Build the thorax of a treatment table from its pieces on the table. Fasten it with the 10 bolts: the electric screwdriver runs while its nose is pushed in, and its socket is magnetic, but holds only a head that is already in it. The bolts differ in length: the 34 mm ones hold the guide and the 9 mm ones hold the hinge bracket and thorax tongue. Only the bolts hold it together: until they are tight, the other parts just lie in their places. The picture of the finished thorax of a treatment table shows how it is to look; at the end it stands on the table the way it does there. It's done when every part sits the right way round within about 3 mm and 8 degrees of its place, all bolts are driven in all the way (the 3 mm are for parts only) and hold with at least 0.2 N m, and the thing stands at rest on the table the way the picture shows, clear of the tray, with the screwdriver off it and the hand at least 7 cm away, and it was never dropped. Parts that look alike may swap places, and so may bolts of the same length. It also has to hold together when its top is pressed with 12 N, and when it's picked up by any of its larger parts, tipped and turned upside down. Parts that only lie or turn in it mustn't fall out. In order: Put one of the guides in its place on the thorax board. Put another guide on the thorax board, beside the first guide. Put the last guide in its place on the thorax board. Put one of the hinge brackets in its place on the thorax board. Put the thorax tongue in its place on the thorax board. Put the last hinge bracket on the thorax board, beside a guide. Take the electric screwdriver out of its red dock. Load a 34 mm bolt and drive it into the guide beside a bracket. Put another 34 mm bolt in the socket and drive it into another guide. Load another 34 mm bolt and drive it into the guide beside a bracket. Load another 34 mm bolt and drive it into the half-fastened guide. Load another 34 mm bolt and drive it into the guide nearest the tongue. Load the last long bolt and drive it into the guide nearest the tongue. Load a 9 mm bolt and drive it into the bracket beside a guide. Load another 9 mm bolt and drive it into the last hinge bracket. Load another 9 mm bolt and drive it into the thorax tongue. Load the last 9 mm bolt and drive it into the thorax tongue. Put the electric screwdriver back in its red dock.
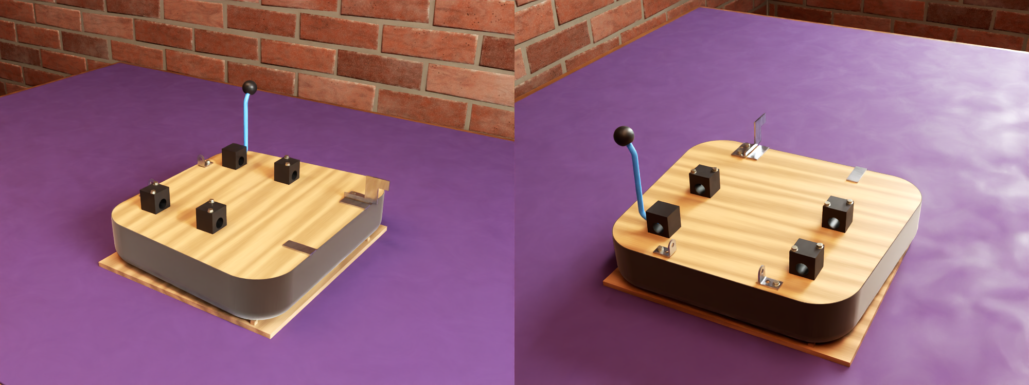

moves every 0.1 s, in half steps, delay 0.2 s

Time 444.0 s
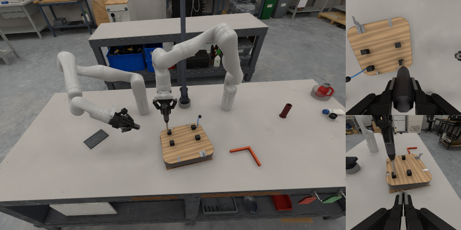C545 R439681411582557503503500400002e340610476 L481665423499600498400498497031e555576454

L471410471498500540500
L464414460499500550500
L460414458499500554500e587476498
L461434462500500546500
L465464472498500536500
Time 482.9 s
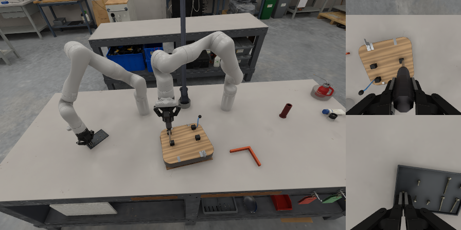C545 R347729418500600500552500585002e381583445 L485658402500600499400500497031e550582448

hold
hold
hold
hold
hold
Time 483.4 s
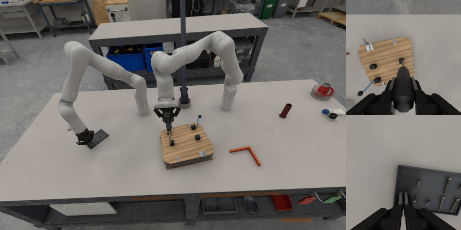C545 R347729418500600500552500585002e381583445 L485659402500600499400500497031e551582448

hold
hold
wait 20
R500502500 L500506498
R500498500 L500514496
R500494500 L500518496
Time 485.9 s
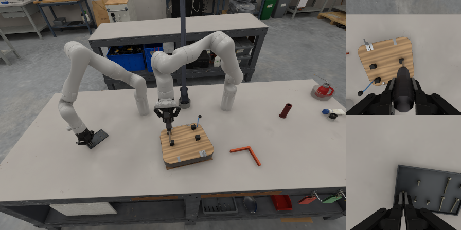C545 R347729418500600500552500585002e381583445 L485659402500600499400500497031e551582447

R500488500 L500514498
R500478500 L500508500
R500468500500498500500e510482519
R508448497500488498500
R522432498501476492500
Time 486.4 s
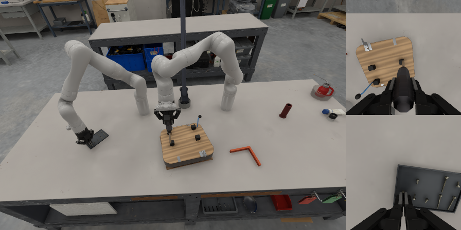C545 R348726418500600500552500585002e383582446 L485663402500600499400500497031e551583447

R535418495499460490500
R542416498497448486500
R547414497496442483500
R547414497496440482500
R549422497494440481500
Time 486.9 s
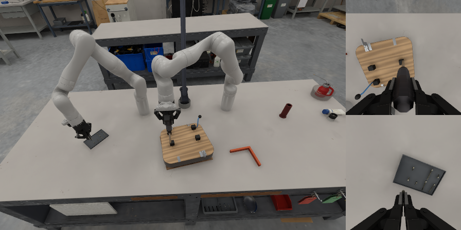C545 R354708418506600500527499596002e388573457 L485663401500600499400500497031e551583447

R549432497492440483500
R551444497490442483500
R553452495488442481500
R553462495486442481500
R551468493484442482500e484500521
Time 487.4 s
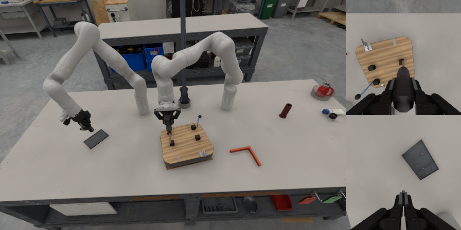C545 R367689417520598500473505596002e391568468 L485663402500600499400500497031e551583447

R549478495482442482500
R549490497482444482500
R551498497480444482500
R551498493478446482500
R549498495476446482500
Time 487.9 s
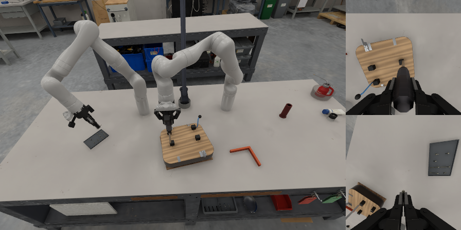C545 R380682416535594501430525567002e388568472 L485663401500600499400500497031e551583447

R549500495474446481500
R549500495472448483500
R549502497472450483500
R546502498470450483500
R548500499470450483500
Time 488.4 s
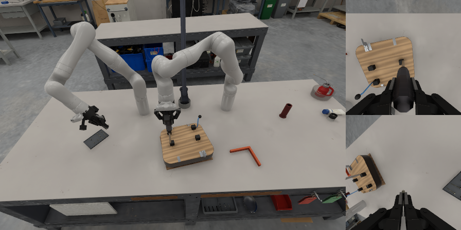C545 R393681414549587501414548518002e382570474 L485663402500600499400500497031e551583447

R550498499468452483500e461520510
R551498497466452483500
R549502497464454482500
R553504497464454482500
R551506495462456482500
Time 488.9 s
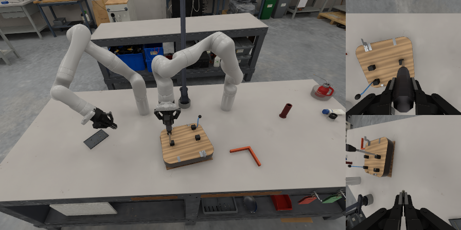C545 R406681413560580502426557464002e374575476 L485663402500600499400500497031e551583447

R549508495460456482500
R547510495460458482500
R549510495458460482500
R551510495455460484500
R549512495455462484500
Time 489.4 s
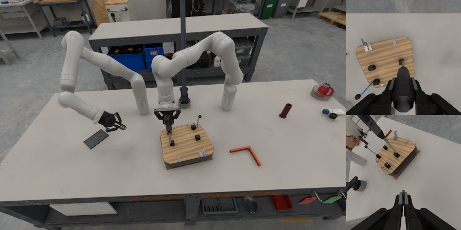C545 R419683412571570502459545421002e361584476 L485663402500600499400500497031e551583447

R545512492457464484500
R543510492459468484500
R541496494465476489500
R539482496475484492500
R528474499486492495500
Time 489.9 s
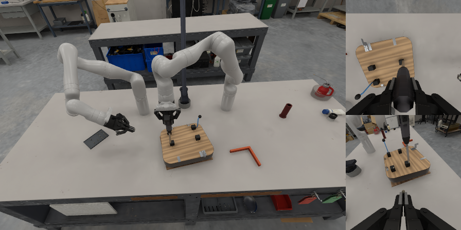C545 R432686410580559503495512401002e348599473 L485663402500600499400500497031e551583447

R518476502
R508484503
hold
hold
hold
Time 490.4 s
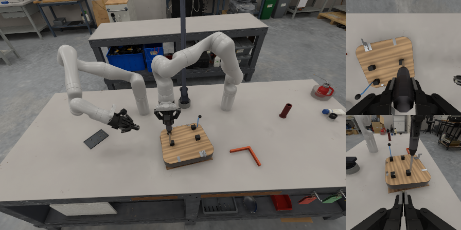C545 R438681410583556502502500400002e347600474 L485663401500600499400500497031e551583447

hold
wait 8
L498498502
hold
L498498502
hold
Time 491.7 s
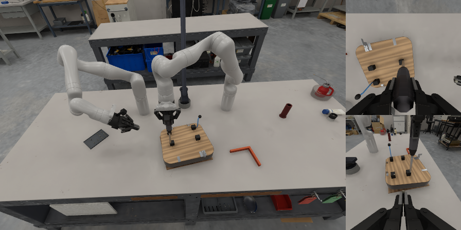C545 R438681410583556502502500400002e347600474 L485663402500600499400500497031e551583447

hold
hold
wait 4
L502498500
hold
L502498500
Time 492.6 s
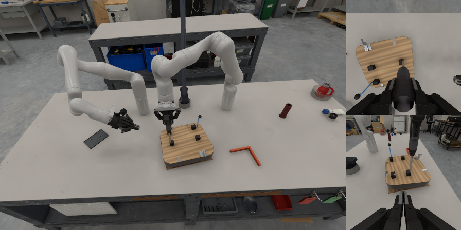C545 R438681410583556502502500400002e347600474 L485663402500600499400500497031e550583447

hold
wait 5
L500500500
L500504500
L500508500
L502512502
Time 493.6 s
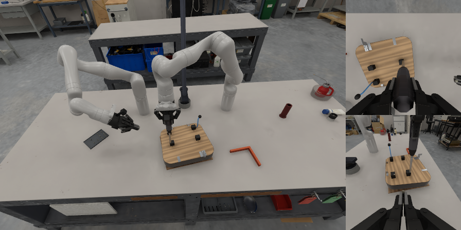C545 R438681410583556502502500400002e347600474 L485663402500600499400500497031e551582447

L504512504
L504512504
hold
L504510502
L504512502
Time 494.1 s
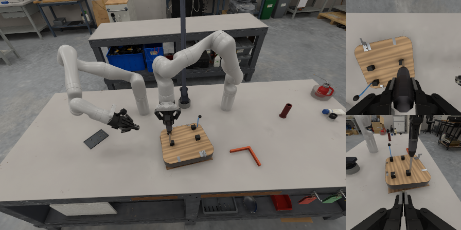C545 R438681410583556502502500400002e347600474 L485664402499600498400499497031e552581448

hold
L502512502
hold
hold
L502512500
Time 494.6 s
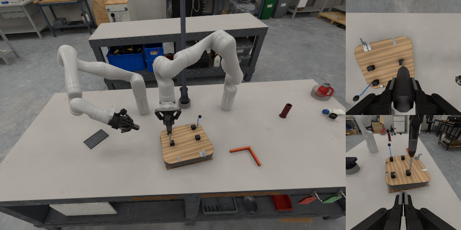C545 R438681410583556502502500400002e347600474 L486664402499600498400499497031e552581448

hold
L502512502
hold
L500514502
hold
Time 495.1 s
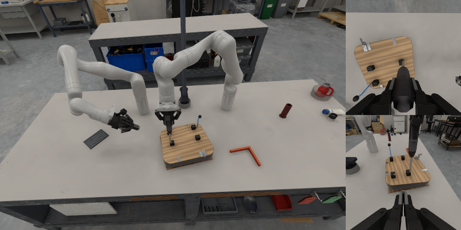C545 R438681410583556502502500400002e347600474 L486665402499600498400499497031e552581448

L502514502
hold
hold
hold
hold
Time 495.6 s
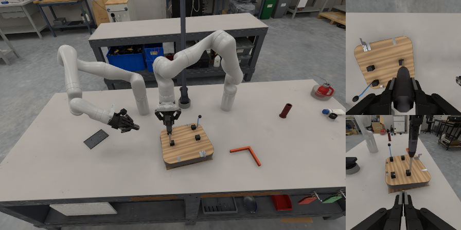C545 R438681410583556502502500400002e347600474 L486665402499600498400499497031e552581448

L502514502
hold
hold
hold
hold
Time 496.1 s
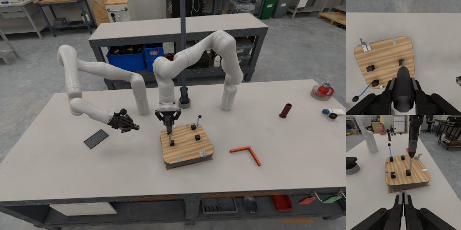C545 R438681410583556502502500400002e347600474 L486665402499600498400499497031e552581448

hold
hold
L500514502
hold
hold
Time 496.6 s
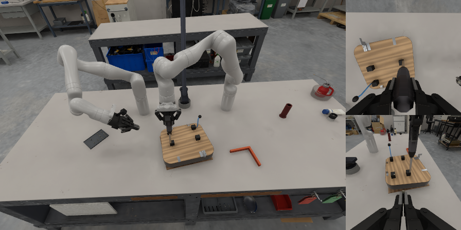C545 R438681410583556502502500400002e347600474 L486665402499600498400499497031e552581448

hold
L502512502
hold
L502512500
hold
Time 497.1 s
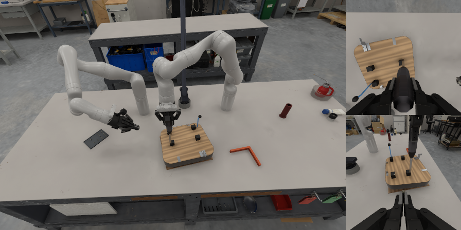C545 R438681410583556502502500400002e347600474 L485665402499600498400499497031e552581448

hold
L502512502
L502514502
hold
L502514502
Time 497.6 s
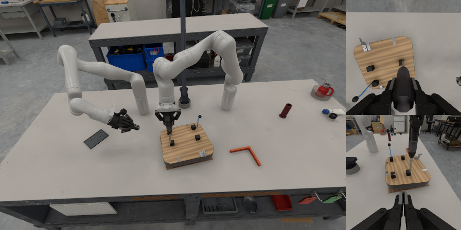C545 R438681410583556502502500400002e347600474 L485665402499600498400499497031e552581448

L502514504
hold
L502514502
hold
L500514502
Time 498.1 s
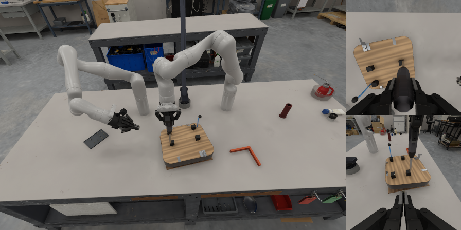C545 R438681410583556502502500400002e347600474 L485666402499600497400499497031e552581448

hold
hold
L502514502
hold
hold
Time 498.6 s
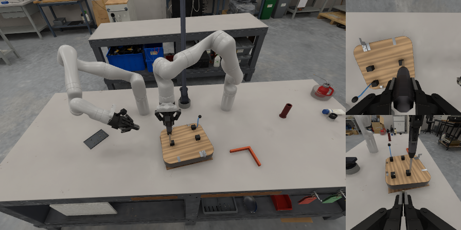C545 R438681410583556502502500400002e347600474 L485666402499600498400499497031e552581448

hold
hold
L502514504
hold
L500514502
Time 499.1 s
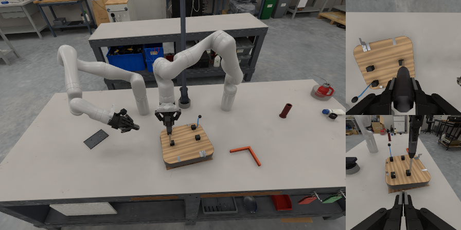C545 R438681410583556502502500400002e347600474 L485666402499600498400499497031e552581448

hold
hold
hold
hold
hold
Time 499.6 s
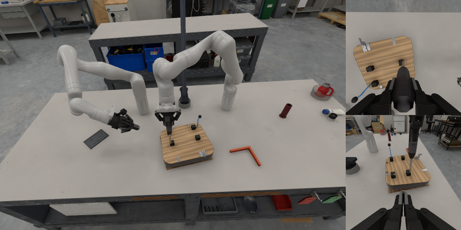C545 R438681410583556502502500400002e347600474 L485666402499600498400499497031e552582448

hold
hold
hold
hold
hold
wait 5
